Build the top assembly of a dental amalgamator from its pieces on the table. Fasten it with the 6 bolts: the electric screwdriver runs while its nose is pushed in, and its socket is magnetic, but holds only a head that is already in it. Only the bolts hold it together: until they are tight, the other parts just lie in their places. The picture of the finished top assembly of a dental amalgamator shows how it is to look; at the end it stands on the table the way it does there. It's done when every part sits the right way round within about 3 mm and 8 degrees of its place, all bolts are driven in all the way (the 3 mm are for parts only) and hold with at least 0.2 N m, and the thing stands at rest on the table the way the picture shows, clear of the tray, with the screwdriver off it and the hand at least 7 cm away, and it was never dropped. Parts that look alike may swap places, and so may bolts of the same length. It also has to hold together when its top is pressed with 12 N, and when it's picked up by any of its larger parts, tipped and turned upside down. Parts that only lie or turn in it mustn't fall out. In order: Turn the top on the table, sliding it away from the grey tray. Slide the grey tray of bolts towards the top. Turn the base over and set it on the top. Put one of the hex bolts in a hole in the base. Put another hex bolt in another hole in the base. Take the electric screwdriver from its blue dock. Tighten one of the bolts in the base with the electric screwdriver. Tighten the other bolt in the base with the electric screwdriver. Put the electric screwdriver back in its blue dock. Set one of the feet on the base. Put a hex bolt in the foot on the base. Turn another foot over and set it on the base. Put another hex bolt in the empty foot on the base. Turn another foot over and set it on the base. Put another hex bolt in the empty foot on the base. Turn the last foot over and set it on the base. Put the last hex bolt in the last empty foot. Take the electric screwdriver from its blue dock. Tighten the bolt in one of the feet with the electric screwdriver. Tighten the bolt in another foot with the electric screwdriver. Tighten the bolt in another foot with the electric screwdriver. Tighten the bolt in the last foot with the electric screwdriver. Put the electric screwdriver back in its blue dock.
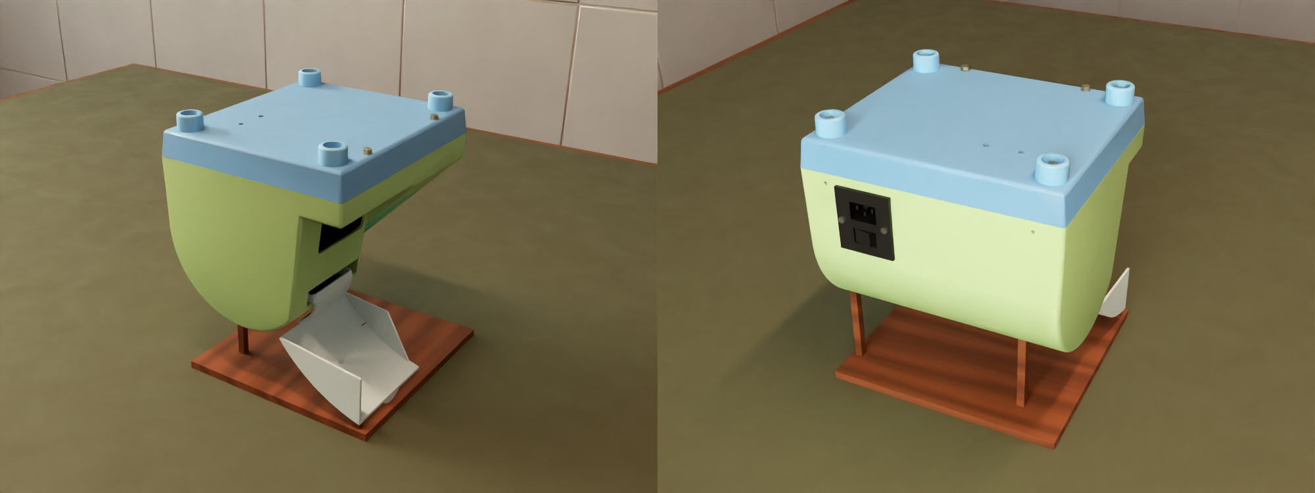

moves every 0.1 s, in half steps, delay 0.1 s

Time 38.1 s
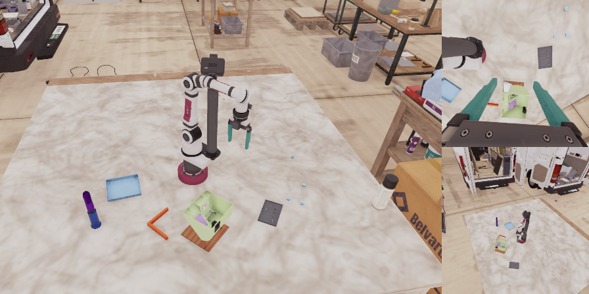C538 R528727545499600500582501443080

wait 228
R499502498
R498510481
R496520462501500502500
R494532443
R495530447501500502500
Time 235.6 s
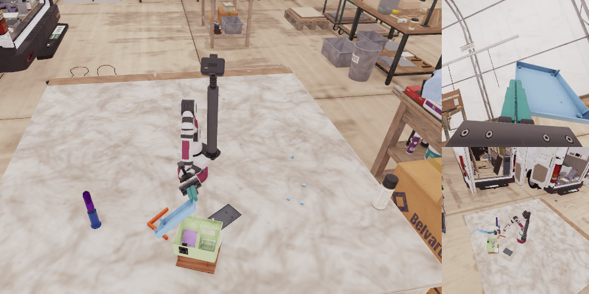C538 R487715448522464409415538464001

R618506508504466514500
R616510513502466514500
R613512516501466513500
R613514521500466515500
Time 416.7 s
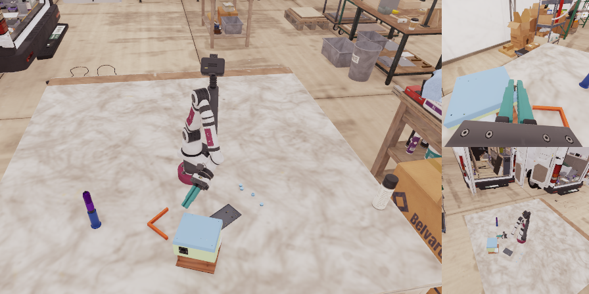C538 R472760478450538423419509558006

R530502493486494522500
R527510496488496517500
R520516500490498511500
R510520502494498507500
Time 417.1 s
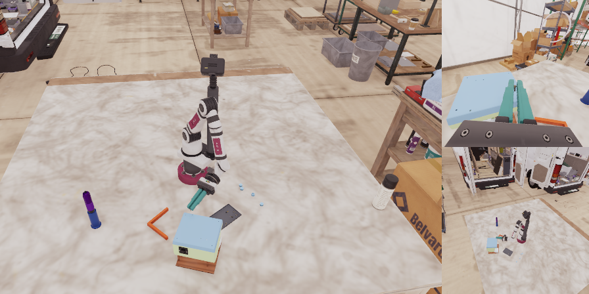C538 R478760477447521418416501554006

R503516503
hold
hold
hold
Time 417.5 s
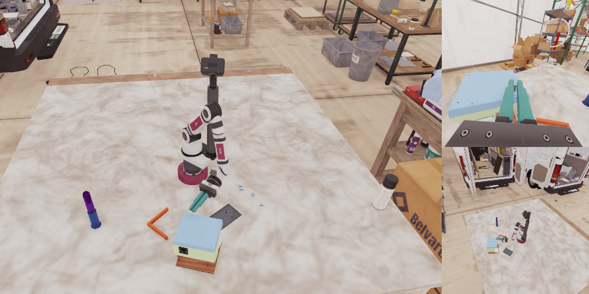C538 R479763477448517417415500553006

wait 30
R500508500
R499516503
R499516503
R498510501
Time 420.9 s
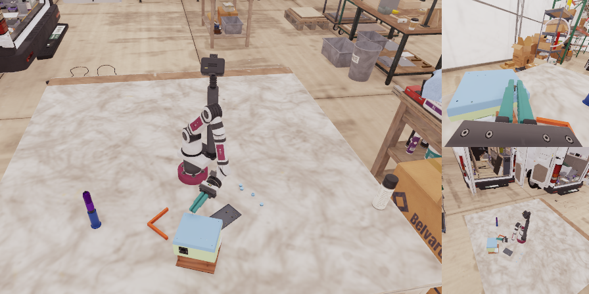C538 R479765477448517417415500553006

R500506500
R500504500
R500504500
R499504498
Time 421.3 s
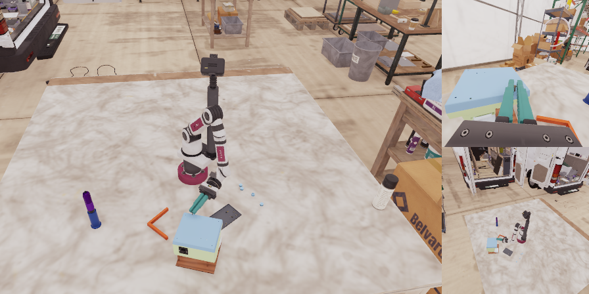C538 R479766477448517417415500553006

hold
hold
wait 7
R500502500
R500504500
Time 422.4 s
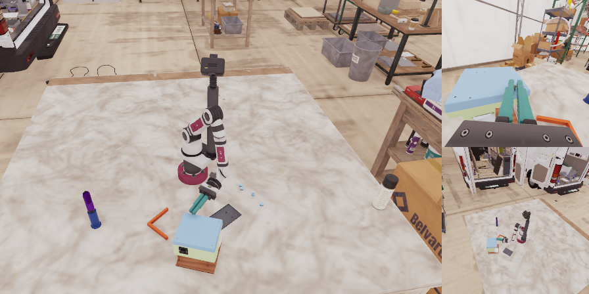C538 R479767477448517417415500553006

R500506500
R502506499
hold
hold
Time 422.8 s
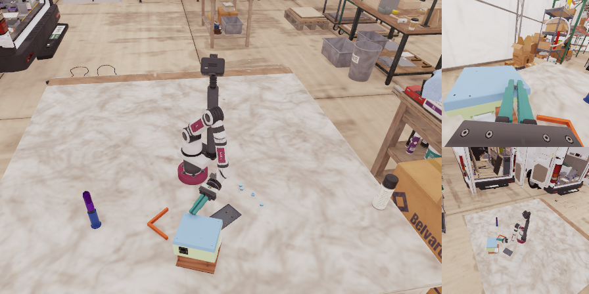C538 R479768477447517417415500553006

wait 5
R500500500500500500514
R500500500500500500507
hold
hold
hold
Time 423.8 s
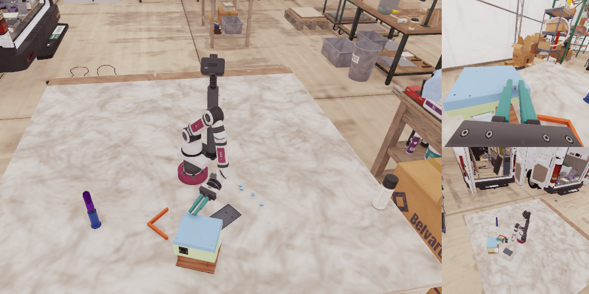C538 R479768477447517417415500553013

hold
hold
hold
hold
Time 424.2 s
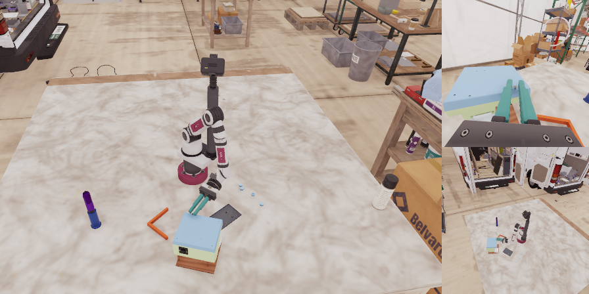C538 R479768477447517417415500553013

hold
hold
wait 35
R500492500
R500474500
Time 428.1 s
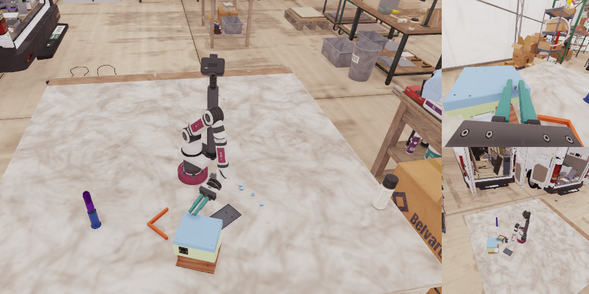C538 R479768477447517417415500553013

R501470506503506497500
R503486521508516488500
R508508532511522482500
R514528535515524480500
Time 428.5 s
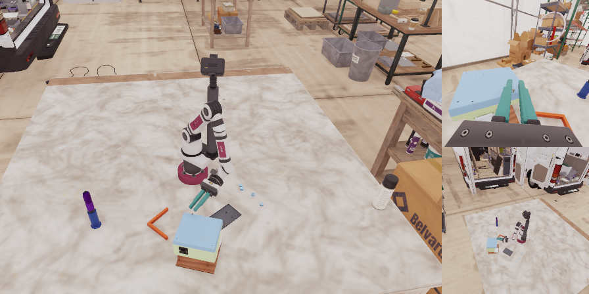C538 R480764480443523422420503560013

R517540536517522479500
R518546534518520476500
R520548528519518474500
R522548523521518473500
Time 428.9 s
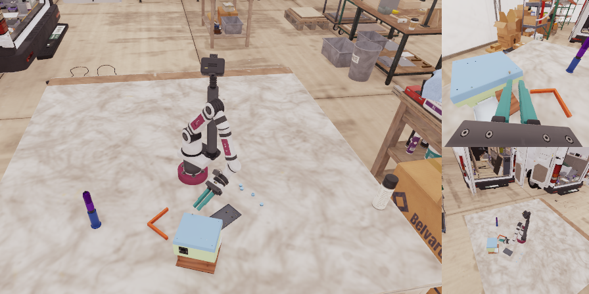C538 R483772488436542435431507572013

R523546522520516471500
R526544523520514471500
R530542526520514471500
R531542530517516470500
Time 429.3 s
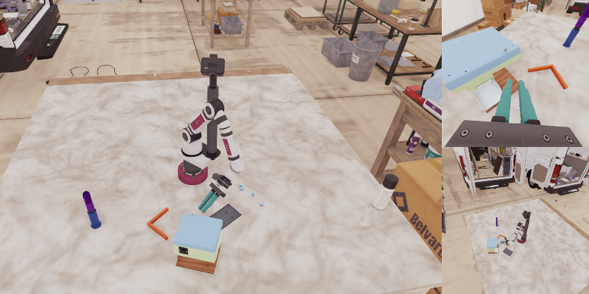C538 R488782493440562450442509581013

R535540532517516470500
R536538536517514470500
R540538539517514470500
R543536540517516470500
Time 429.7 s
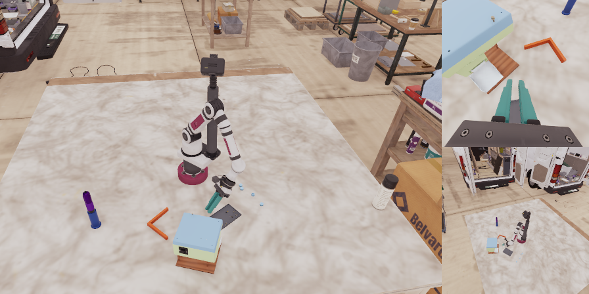C538 R496791500451579464453510588013

R544534539517516470500
R544534539516516468500
R546532538516516468500
R546530538516516468500
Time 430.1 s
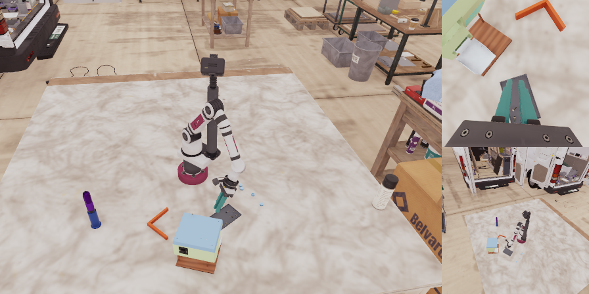C538 R506799509466592479467509594013

R546530538515518471500
R546530538515518471500
R546530538513518472500
R542528534512518474500
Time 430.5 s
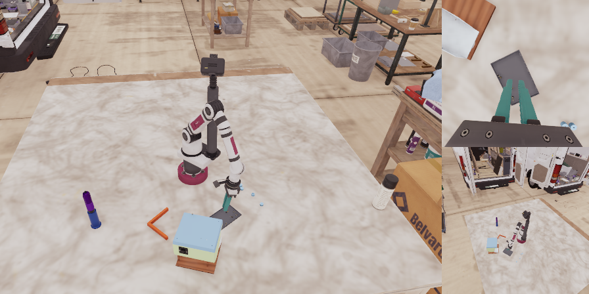C538 R516805517484598492481504598013

R535528528511518480500
R525530521508514483500
R518528516505510487500
R510524508505506491500
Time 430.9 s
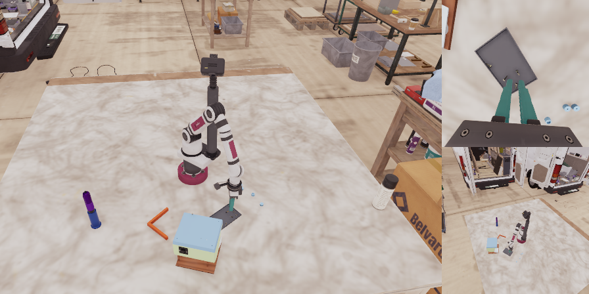C538 R524811522498600499493500600013

R504518505503504497500
hold
hold
hold
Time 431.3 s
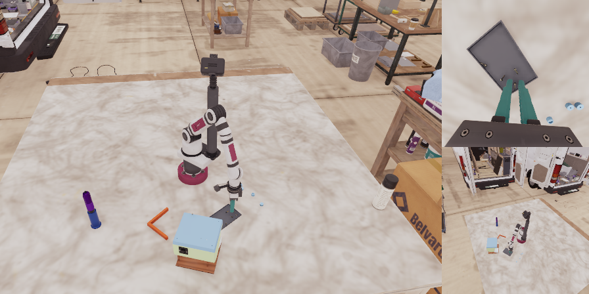C538 R525814523500600501495499600013

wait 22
R500502500500500500503
R503512501500498500500
R504520500500496500496
R505520497500496500500
R504516498
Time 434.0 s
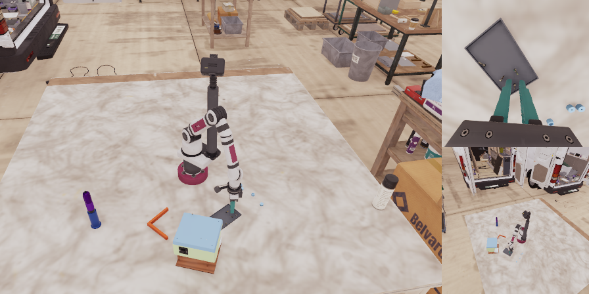C538 R525817523500600501494499600014

R502510499
R500506500
hold
R500502500
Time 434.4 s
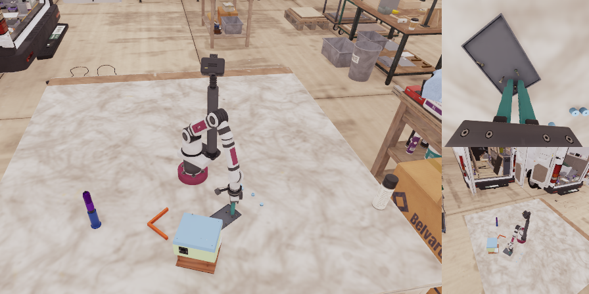C538 R525819523500600501493499600010

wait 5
R500500500500500500490
hold
hold
hold
hold
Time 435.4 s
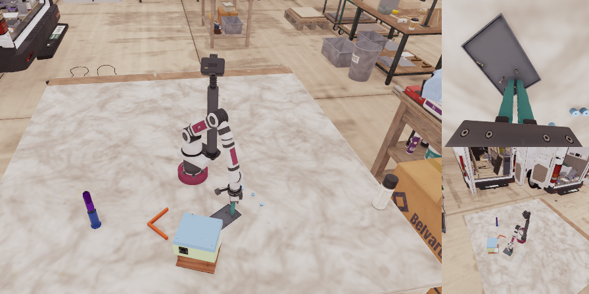C538 R525819523500600501493499600006

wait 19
R500490500500502500500
R499472498502504499500
R498462496505512497500
R496466495509522496500
R496472495513530494500
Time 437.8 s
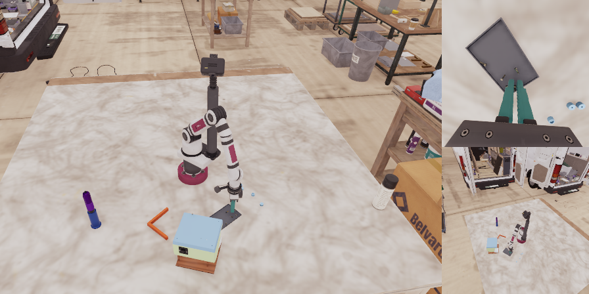C538 R525814522501600502497498600006

R497478497515532493500
R498482496514532492500
R499482494516534491500
R501482493516534491500
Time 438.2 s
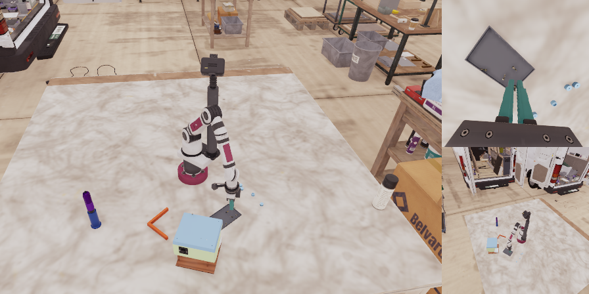C538 R525809521508599511520488597006

R503482492515532489500
R505482491517532488500
R505482491517532488500
R505482491516530486500
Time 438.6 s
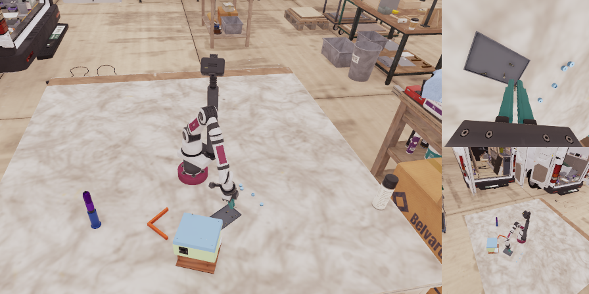C538 R525805520520596519542474587006

R504480489516530486500
R503480488517530485500
R503480488517530485500
R501480488516530486500
